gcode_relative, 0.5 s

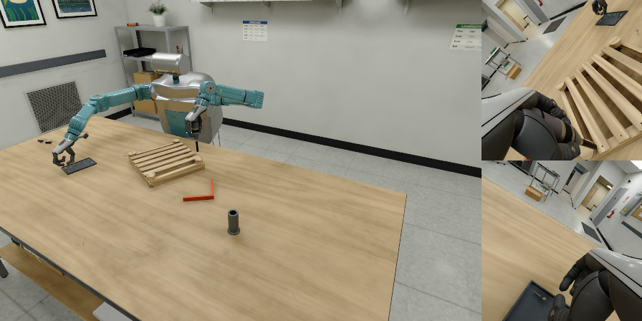R 788 -315 28, 16 10 -98, 90 -43 10, 1, tips 17 35 106, 18 59 108, 7 43 74. L 526 306 185, -6 6 -100, -90 42 8, 25, tips 18 -27 124, 24 -67 124, 6 -66 123. Base. Camera 1680 975 761, -82 -31 -49, -34 94 -2

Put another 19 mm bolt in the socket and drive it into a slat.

T1 G91 G1 X0.0 Y0.0 Z0.0 A0.0 B0.0 C0.0 S0.6
T2 G91 G1 X-1.9 Y-7.0 Z-8.7 A0.0 B0.0 C0.0 S9.7
